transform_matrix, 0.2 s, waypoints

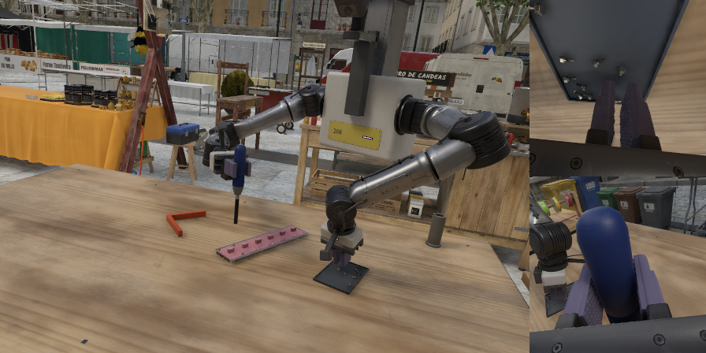R 600 -14 238, 27 96 1, 96 -27 0, 31. L 441 234 36, -32 -2 -95, 6 -100 0, 10. Base. Camera 1240 689 501, -69 -66 -28, -71 70 9
right matrix: 0.001 0.964 0.268 0.600 -0.013 -0.268 0.963 -0.014 1.000 -0.004 0.012 0.238; gripper: 0.031
left matrix: 0.947 0.062 -0.315 0.441 0.057 -0.998 -0.022 0.234 -0.316 0.003 -0.949 0.036; gripper: 0.010
base: 0.000 0.000 0.000

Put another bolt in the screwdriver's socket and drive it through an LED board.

right matrix: 0.000 0.964 0.268 0.600 -0.013 -0.267 0.963 -0.014 1.000 -0.004 0.013 0.239; gripper: 0.000
left matrix: 0.947 0.062 -0.315 0.439 0.058 -0.998 -0.022 0.234 -0.315 0.002 -0.949 0.029
